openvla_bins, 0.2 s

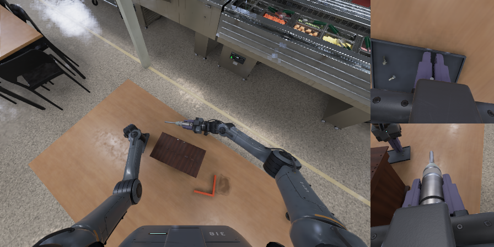R 0 5 845, -90 -9 44, 27 -89 36, 34. L -366 115 946, -17 34 93, 21 -91 37, 7. Base. Head 0 68. Camera 937, 0 -38 -93

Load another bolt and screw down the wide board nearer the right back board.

128 128 128 128 128 128 0 128 128 128 128 128 128 0 128 128 128 128 128
